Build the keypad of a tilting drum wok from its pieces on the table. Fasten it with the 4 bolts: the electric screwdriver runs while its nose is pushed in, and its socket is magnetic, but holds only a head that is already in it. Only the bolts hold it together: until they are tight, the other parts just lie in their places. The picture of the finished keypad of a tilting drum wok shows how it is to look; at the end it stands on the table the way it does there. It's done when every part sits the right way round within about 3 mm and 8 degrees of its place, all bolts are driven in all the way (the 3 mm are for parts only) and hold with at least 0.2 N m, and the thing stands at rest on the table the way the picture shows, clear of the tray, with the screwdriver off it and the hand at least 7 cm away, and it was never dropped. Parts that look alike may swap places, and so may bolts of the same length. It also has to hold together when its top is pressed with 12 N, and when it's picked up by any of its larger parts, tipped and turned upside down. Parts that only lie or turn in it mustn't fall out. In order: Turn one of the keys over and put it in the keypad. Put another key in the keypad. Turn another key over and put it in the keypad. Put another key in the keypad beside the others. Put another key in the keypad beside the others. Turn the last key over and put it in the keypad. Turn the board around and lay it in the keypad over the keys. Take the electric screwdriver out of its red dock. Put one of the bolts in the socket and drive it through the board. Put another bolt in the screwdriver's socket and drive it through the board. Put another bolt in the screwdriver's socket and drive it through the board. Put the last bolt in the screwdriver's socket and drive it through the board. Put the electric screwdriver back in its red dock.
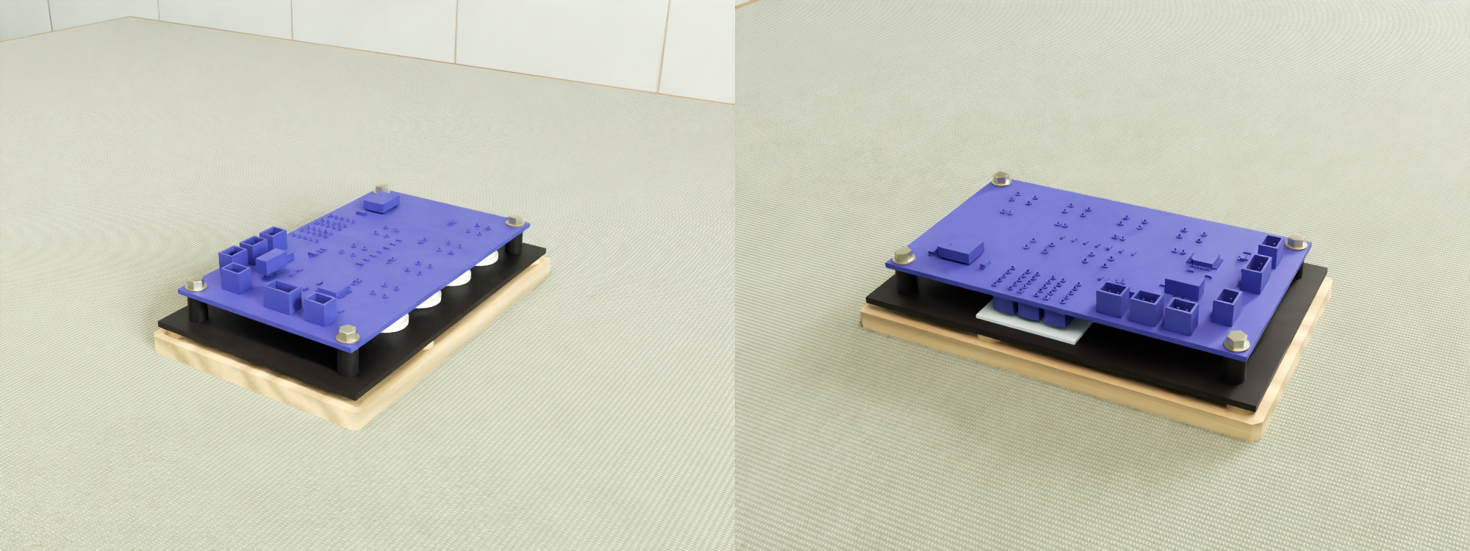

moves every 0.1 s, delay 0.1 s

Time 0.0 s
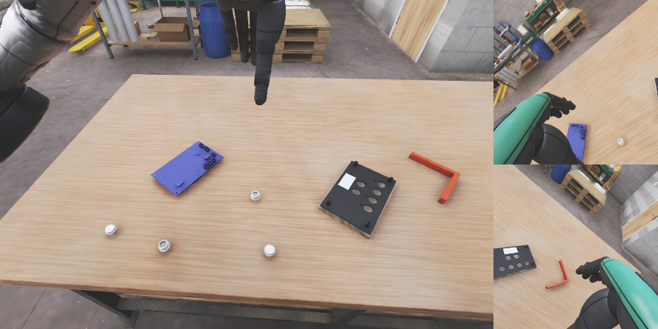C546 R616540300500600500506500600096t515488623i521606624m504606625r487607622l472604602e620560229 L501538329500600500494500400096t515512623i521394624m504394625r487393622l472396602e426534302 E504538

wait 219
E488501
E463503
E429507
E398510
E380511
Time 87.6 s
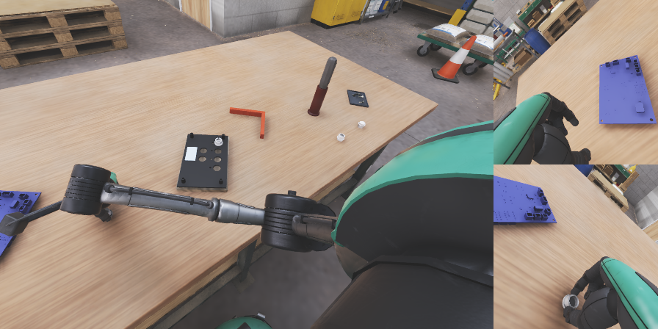C548 R428624318500600500439500579008t515530624i515562626m507544573r490540565l479539559e527592299 L362601270500600500554500416023t515480625i515426626m507457574r490460566l479461559e390543167 E462542

Rm500500497r500500497
Rm500500497r500500497l500500498
Rm500500497l500500498
Rm500500497r500500497l500500498
Rm500500497l500501498
Rm500500497r500501498l500501498
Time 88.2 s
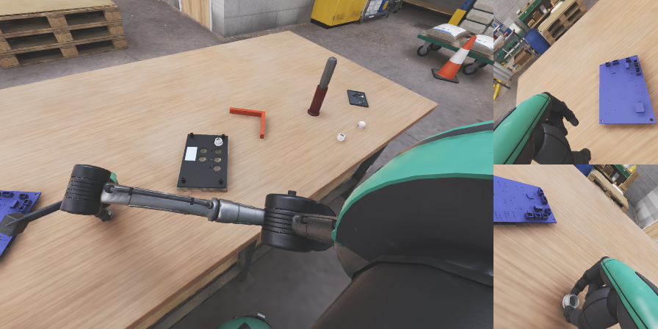C548 R428624318500600500439500579007t515531624i515562625m507544568r490540560l479540555e527592299 L362601270500600500554500416023t515480625i515426626m507457574r490460566l479461559e390543166 E462542

Rm500500497
Rl500501499
Rr499501499
hold
hold
Rr500501499
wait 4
Rt500507498 E506500
E529500
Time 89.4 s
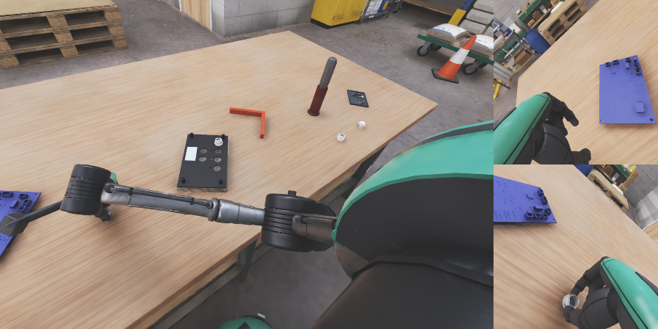C548 R428624318500600500439500579007t515531624i515562625m507544565r490542557l478541552e527592299 L362601270500600500554500416023t515480625i515426626m507457574r490460566l479461559e390543166 E462542

E561500
E593500
E611500
E611500
E590500
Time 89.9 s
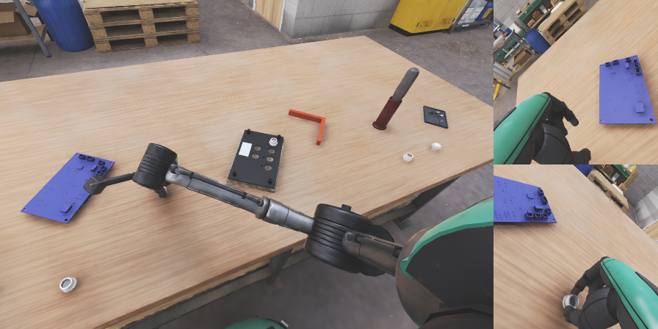C549 R453623333500600500461500592007t515531624i515562625m507544565r490542557l478541552e545591290 L377600304500600500531500405023t515480625i515426626m507457574r490460566l479461559e379543196 E480542

E556500
hold
hold
hold
hold
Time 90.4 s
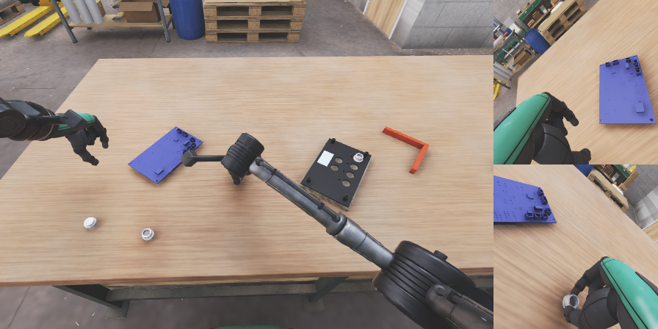C550 R494624343500600500497500600007t515531624i515562625m507544565r490542557l478541552e563593269 L412601343500600500494500400023t515480625i515426626m507457574r490460566l479461559e374544242 E498542

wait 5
Rt501507499
hold
Ri501493498
Rt501507498
hold
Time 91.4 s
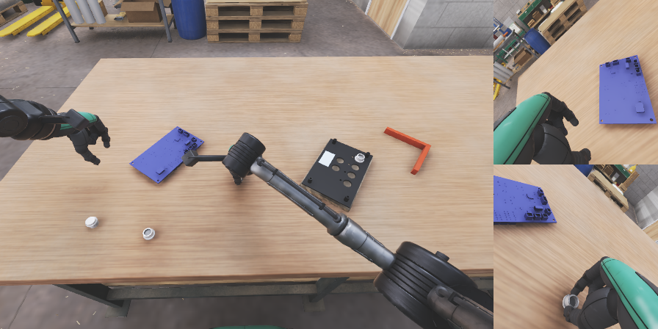C550 R494624343500600500497500600007t515531624i515562625m507544564r490542557l478541552e563593269 L413601344500600500494500400023t515480625i515426626m507457574r490460566l479461559e374544243 E499542

hold
hold
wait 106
R500499500
R500498500
R500493500
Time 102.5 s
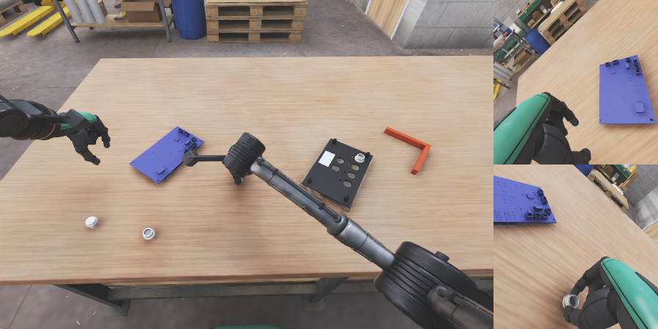C550 R494624343500600500497500600007t515531624i515562625m507544564r490542557l478541552e563593269 L413601344500600500494500400023t515480625i515426626m507457574r490460566l479461559e374544243 E499542

R500488499
R503481499
R509475499
R521474499500501500500
R534475498500502500500e525495499
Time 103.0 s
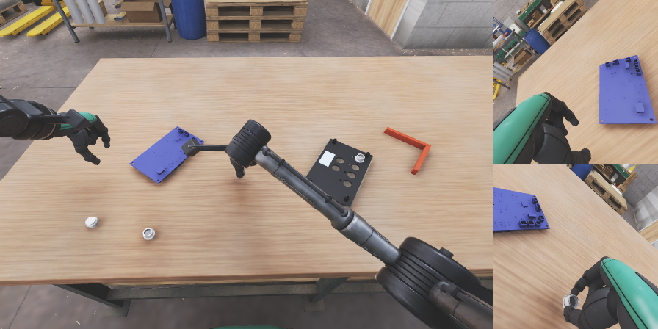C550 R497615343500600500498500600007t515531624i515562625m507544564r490542557l478541552e564592270 L413601344500600500494500400023t515480625i515426626m507457574r490460566l479461559e374544243 E499542

R546480498
R553484500500502500500
R556489501
R556491502500502500500
R556494501499502499500
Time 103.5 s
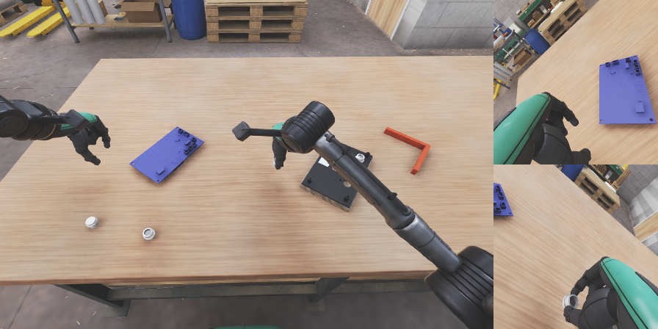C550 R522607343499600500501500600007t515531624i515562625m507544564r490542557l478541552e581589266 L413601344500600500494500400023t515480625i515426626m507457574r490460566l479461559e374544243 E499542

R556496500499502499500e537489482
R555497501500502500500
R554497502500502500500
R553499502500502500500
R553503502500503500500
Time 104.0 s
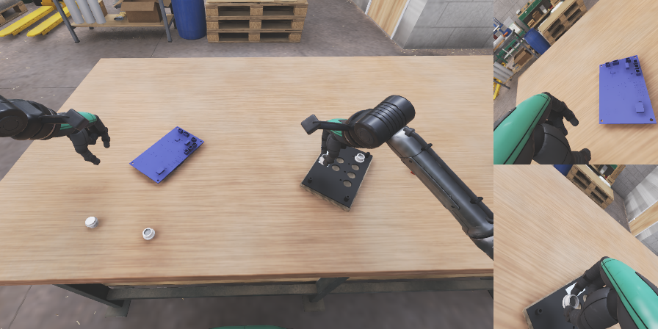C550 R551605343500600500504500600007t515531624i515562625m507544564r490542557l478541552e599584256 L413601344500600500494500400023t515480625i515426626m507457574r490460566l479461559e374544243 E499542

R549507502
R542511501500502499500
R530515501
R518518500
R509515500
